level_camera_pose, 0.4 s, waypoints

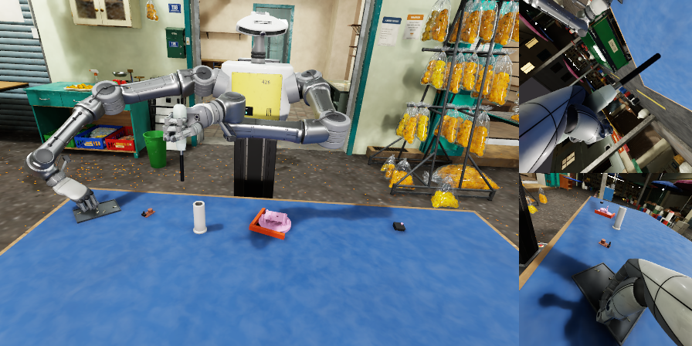R -617 622 933, 8 95 30, 93 4 -38, 0, tips 19 44 123, 20 56 124, 7 48 71, -10 44 64. L -201 232 672, -12 5 -99, 98 -13 -12, 0, tips 19 -51 133, 17 -64 134, 7 -41 79, -10 -37 73. Base. Camera 628, 2 43 90, 100 -5 0
R346655483508595530593504462000t500500500i500500500m500500500r500500500 L450558418488505401598487488000t500500500i500500500m500500500r500500500 B500500500

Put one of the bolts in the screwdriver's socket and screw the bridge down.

Rt500506497i501495497m500501498r499501498 L450558418488506401598487488000t500497499i500502500m500498496r500496493
